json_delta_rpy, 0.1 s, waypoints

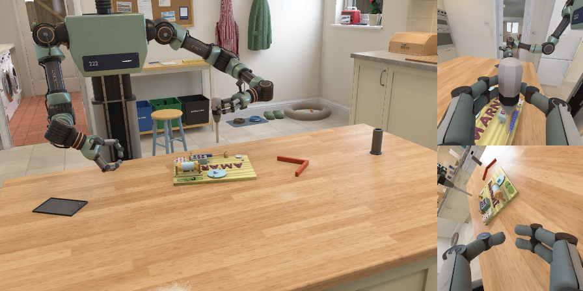R 499 -28 106, -1 82 -57, 65 -43 -63, 14, tips 0 -16 130, 12 15 131, -12 15 131. L 401 373 230, 16 -97 -16, -99 -16 0, 27, tips 0 22 144, 12 -23 146, -12 -22 146. Base. Camera 1845 -94 617, -89 29 -34, 32 95 -4

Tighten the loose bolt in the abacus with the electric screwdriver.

{"right": {"position": {"x": 0.3, "y": -0.9, "z": -0.1}, "rotation": {"roll": 0.3, "pitch": 0.4, "yaw": -0.3}, "thumb": {"thumb_x": 0.0, "thumb_y": 0.1, "thumb_z": 0.5}, "index": {"index_x": 0.0, "index_y": -0.1, "index_z": -0.2}, "middle": {"middle_x": 0.0, "middle_y": -0.5, "middle_z": 0.4}}, "left": {"position": {"x": -14.5, "y": -66.4, "z": 3.2}, "rotation": {"roll": 0.1, "pitch": -0.3, "yaw": -10.8}, "grip": 0.10, "thumb": {"thumb_x": 0.0, "thumb_y": -30.7, "thumb_z": -15.8}, "index": {"index_x": 0.0, "index_y": 26.2, "index_z": -10.2}, "middle": {"middle_x": 0.0, "middle_y": 23.8, "middle_z": -9.2}}, "base": {"forward": -0.1, "left": -0.2, "turn_left": 0.0}}
